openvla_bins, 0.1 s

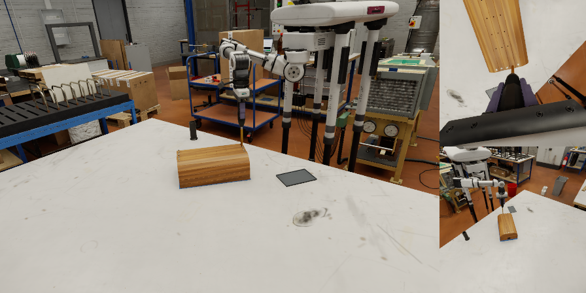R 95 -141 1212, 5 90 43, -15 -42 90, 31. Base. Camera 661, -5 -90 -42

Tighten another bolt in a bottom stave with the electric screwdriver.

127 127 128 128 128 128 0 128 128 128
